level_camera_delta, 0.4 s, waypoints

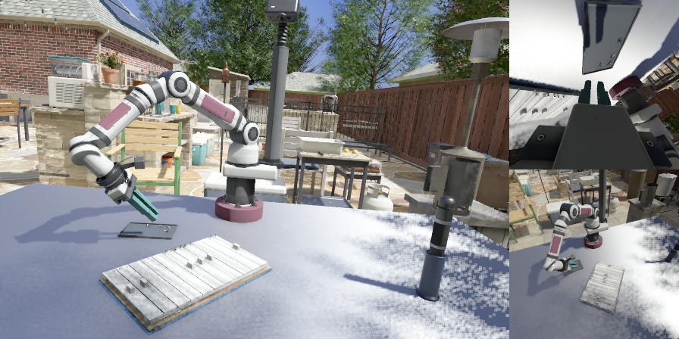R -254 321 817, 52 75 42, -10 -43 90, 11. Camera 396, 2 21 98, 100 -7 0

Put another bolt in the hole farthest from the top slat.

R479511535491461466500
